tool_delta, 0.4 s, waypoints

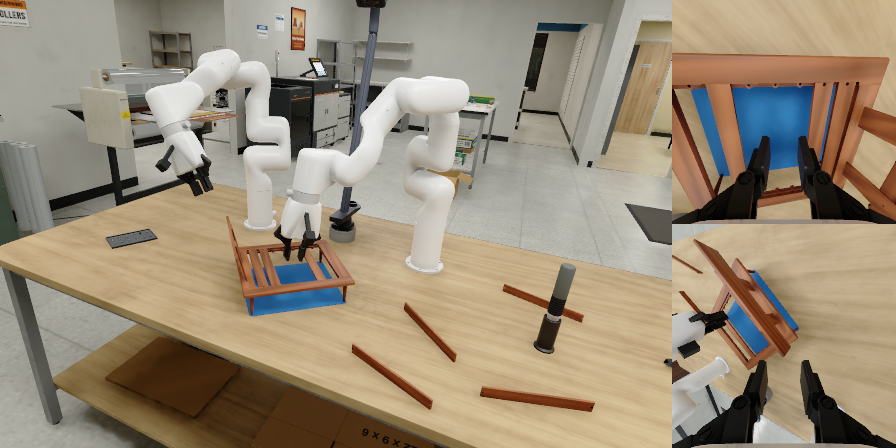R -366 367 1120, 42 89 -19, -81 45 37, 36. L -86 507 1009, -15 99 -6, -93 -16 -32, 30. Camera 646, 2 38 92, 100 -5 0

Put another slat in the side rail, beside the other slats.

R500500500 L591365485509500497500
